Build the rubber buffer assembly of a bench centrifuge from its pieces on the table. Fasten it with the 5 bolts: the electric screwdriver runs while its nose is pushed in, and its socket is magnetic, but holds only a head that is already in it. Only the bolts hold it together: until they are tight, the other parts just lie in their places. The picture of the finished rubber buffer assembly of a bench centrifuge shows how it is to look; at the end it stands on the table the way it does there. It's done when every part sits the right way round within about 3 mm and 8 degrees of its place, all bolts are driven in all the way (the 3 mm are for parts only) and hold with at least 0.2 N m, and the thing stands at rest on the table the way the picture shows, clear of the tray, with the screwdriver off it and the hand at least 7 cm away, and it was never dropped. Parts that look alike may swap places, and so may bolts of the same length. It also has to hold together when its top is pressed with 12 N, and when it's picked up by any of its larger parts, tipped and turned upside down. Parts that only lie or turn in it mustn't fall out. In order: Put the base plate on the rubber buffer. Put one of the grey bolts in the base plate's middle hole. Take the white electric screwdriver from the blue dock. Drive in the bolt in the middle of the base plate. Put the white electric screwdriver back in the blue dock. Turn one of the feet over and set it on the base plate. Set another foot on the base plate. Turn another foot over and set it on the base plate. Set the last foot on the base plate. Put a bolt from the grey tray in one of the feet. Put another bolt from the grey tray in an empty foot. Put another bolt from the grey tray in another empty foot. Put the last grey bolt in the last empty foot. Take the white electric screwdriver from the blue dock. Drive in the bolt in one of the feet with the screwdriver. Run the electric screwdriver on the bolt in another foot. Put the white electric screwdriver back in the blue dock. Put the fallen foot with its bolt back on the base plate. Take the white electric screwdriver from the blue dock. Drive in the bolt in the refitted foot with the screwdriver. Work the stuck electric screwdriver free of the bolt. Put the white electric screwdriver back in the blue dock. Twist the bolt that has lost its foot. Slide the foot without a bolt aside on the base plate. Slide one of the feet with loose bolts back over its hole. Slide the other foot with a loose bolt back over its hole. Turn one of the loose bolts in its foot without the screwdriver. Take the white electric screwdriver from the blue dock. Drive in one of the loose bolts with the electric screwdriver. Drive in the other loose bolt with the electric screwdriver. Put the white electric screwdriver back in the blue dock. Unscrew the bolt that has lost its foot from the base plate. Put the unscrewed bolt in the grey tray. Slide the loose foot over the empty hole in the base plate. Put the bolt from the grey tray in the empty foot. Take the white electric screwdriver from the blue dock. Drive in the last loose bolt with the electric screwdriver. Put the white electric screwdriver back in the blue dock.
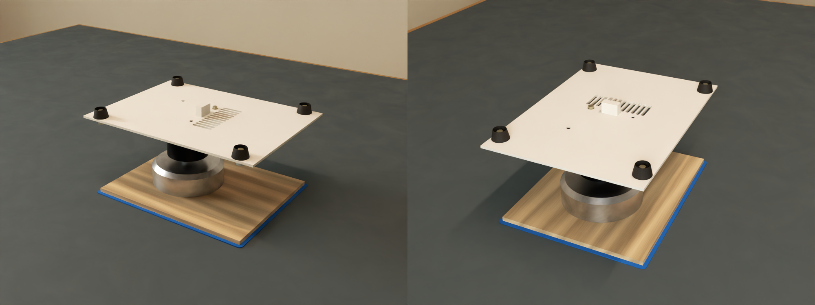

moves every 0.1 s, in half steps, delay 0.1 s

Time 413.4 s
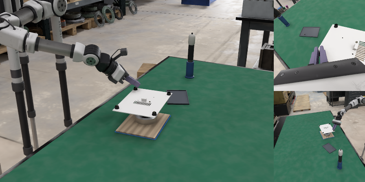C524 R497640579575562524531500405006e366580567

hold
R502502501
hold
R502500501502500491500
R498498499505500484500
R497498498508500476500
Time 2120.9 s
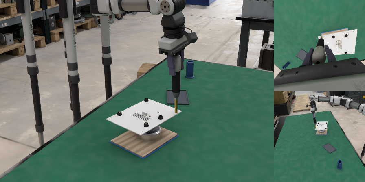C524 R530606525511599511436516425036e463559584

hold
hold
hold
hold
hold
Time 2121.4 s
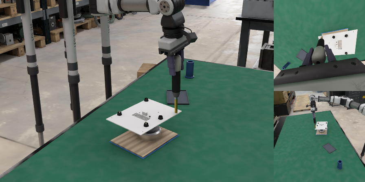C524 R530606525512599510436516425037e463559584

hold
hold
hold
hold
hold
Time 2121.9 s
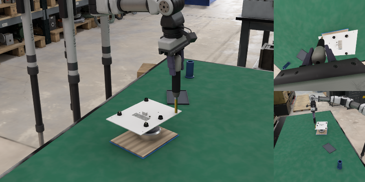C524 R530606525513599510436516425037e462559584

hold
hold
hold
R474548488
hold
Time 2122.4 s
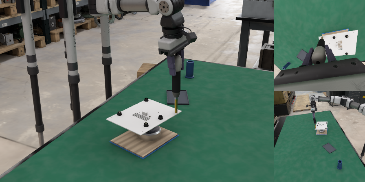C524 R530606525513599510436516425037e462560584

hold
hold
hold
hold
hold
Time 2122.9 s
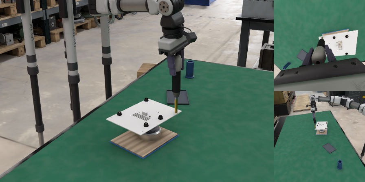C524 R530606525514599510436517425037e462560584

hold
hold
hold
hold
hold
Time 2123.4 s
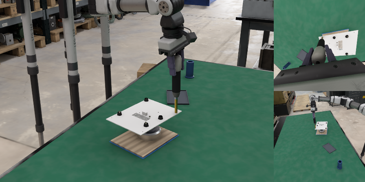C524 R530606525514599510436517425037e462560584

hold
hold
hold
hold
hold
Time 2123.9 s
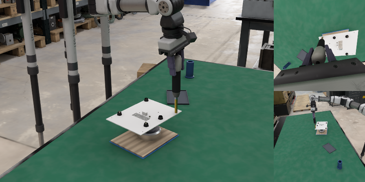C524 R530606525514599510436517425037e462560584

hold
hold
hold
hold
hold
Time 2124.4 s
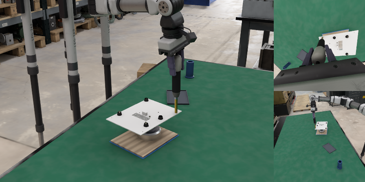C524 R530606525514598510436517425037e462560584

hold
hold
hold
hold
hold
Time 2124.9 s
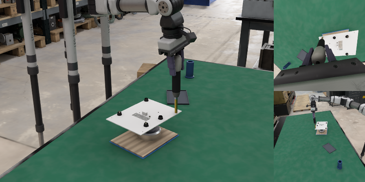C524 R530606525514598510436517425037e462560584

hold
hold
hold
hold
hold
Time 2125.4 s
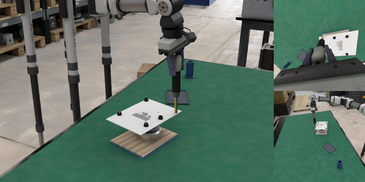C524 R530606525514598510436517425037e462560584

hold
hold
hold
hold
R473546489
